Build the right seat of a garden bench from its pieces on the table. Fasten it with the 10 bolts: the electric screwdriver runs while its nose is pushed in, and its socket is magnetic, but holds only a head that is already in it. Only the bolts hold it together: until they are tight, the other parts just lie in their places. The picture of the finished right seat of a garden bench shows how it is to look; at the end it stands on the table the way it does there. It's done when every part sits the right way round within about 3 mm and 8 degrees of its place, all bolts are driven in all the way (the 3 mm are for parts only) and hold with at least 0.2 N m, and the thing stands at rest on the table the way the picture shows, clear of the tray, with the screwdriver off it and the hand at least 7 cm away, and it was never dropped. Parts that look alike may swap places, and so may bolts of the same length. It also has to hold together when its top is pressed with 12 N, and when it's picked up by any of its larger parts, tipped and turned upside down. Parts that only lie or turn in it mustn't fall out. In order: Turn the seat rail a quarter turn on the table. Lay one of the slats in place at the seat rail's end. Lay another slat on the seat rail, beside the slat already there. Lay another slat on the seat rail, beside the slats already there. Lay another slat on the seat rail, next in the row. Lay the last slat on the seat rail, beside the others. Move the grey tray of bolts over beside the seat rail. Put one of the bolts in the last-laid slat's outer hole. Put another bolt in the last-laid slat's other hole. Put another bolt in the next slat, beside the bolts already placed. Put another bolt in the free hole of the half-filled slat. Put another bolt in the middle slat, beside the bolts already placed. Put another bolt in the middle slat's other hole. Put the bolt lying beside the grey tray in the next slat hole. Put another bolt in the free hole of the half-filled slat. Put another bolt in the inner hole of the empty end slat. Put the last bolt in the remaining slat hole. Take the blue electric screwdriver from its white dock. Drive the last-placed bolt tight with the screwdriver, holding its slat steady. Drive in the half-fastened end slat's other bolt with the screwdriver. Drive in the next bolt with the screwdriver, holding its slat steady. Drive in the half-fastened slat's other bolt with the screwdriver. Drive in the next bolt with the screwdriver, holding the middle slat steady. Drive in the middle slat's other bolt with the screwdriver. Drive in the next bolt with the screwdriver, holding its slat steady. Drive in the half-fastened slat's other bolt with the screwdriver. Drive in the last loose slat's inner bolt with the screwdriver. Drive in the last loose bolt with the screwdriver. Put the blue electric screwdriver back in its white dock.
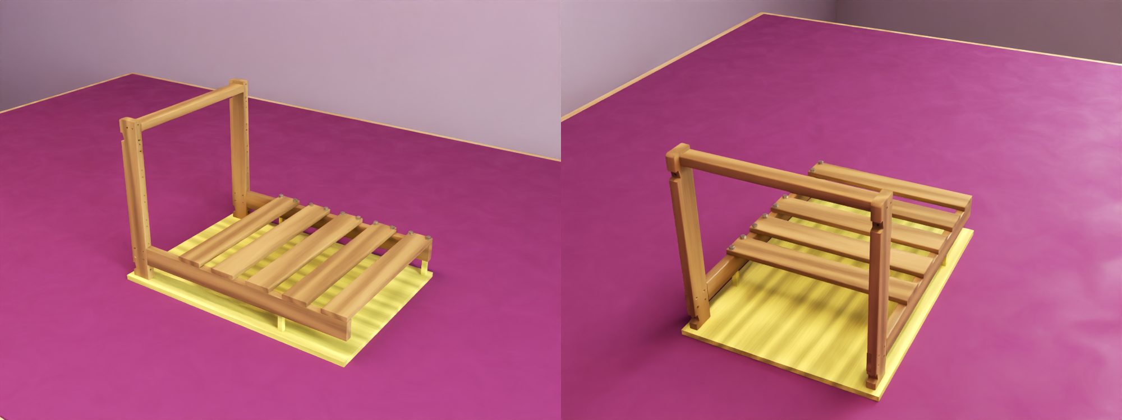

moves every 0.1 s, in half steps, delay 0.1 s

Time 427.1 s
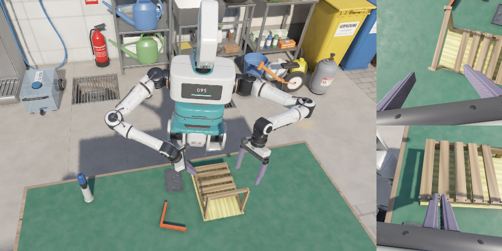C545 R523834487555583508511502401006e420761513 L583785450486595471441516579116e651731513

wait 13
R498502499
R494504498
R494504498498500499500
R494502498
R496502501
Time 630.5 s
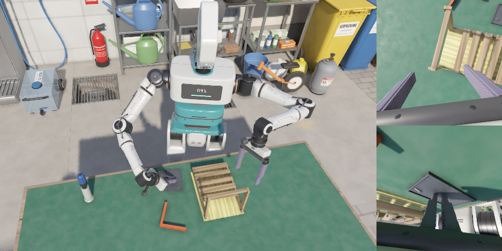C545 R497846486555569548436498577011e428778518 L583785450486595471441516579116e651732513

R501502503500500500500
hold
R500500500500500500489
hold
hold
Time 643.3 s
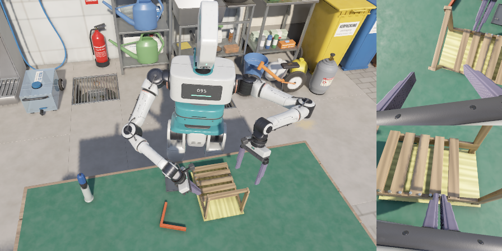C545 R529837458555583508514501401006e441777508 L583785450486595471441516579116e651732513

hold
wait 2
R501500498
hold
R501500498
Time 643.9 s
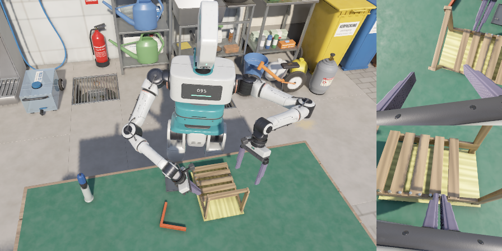C545 R529837458555583508514501401006e442777508 L583785450486595471441516579116e651732513

R501502498
R501502498
R501502498
R503502499
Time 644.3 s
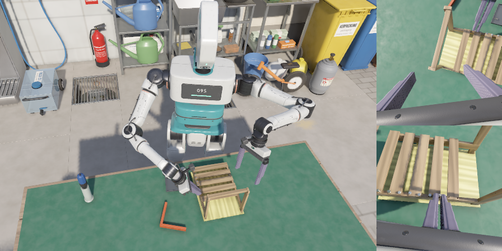C545 R529837458555583509514501401006e442777508 L583785450486595471441516579116e651732513

R502502501
R500502500
hold
R498500499
hold
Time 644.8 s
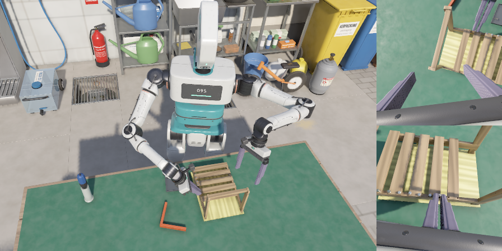C545 R529837458555583509514501401006e442777508 L583785450486595471441516579116e651732513

R501500498
hold
hold
hold
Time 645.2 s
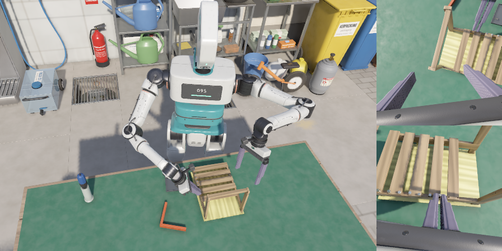C545 R529837458555583509514501401006e442777507 L583785450486595471441516579116e651732513

R500500500
Re497492497
hold
R501502498
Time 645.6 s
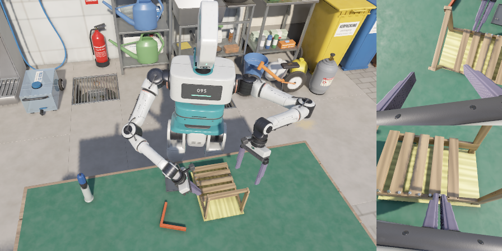C545 R529837458555583509514501401006e442776507 L583785450486595471441516579116e651731513

R501506496
R501500498
hold
hold
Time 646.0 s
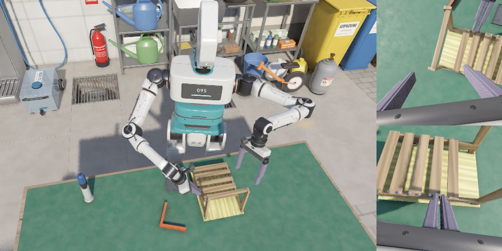C545 R529836457555583508514501401006e442775507 L583785450486595471441516579116e651731513

hold
hold
hold
hold
hold
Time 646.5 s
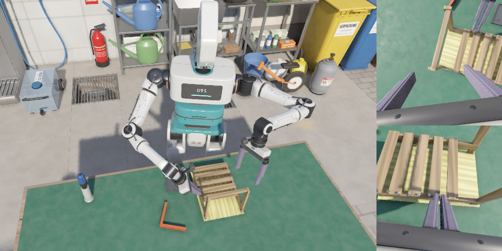C545 R529836457555583508514501401006e442775507 L583785450486595471441516579116e651731513

hold
hold
hold
hold
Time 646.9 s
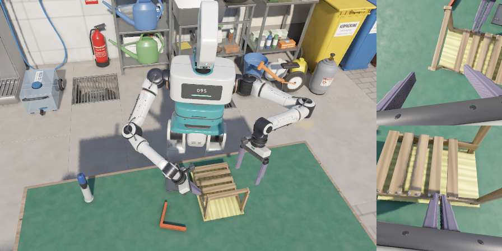C545 R529836457555583508514501401006e442775507 L583785450486595471441516579116e651731513

hold
R500500500
R500500500500498500500
hold
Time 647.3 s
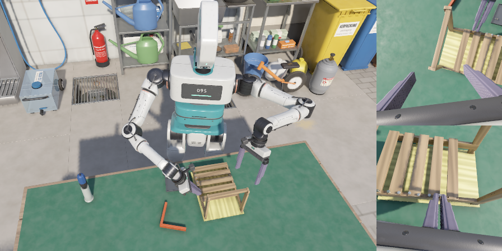C545 R529836457555583509514501401006e442776507 L583785450486595471441516579116e651731513

R499500502
R498500506
R497500503
hold
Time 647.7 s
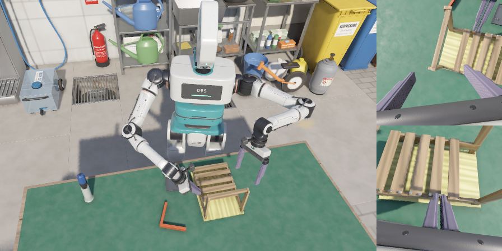C545 R528837458555583509515501401006e441776507 L583785450486595471441516579116e651731513

R499502497
R499502496
R501502496
R503502497
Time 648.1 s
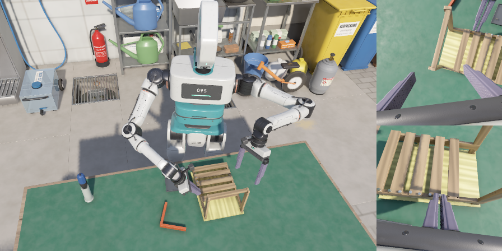C545 R528837458555583509515501401006e441776507 L583785450486595471441516579116e651731513

R503502499498500499500
R502502501
R501500503
hold
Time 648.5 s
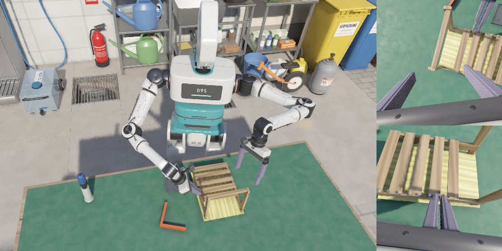C545 R529837458556583508515500401006e441776507 L583785450486595471441516579116e651731513

R499500502
R498502499
hold
R500500500
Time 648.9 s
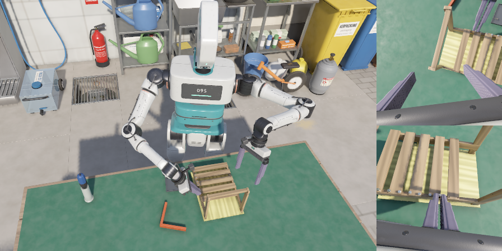C545 R529837458556583508515500401006e441776507 L583785450486595471441516579116e651731513

hold
hold
Re498490495
hold
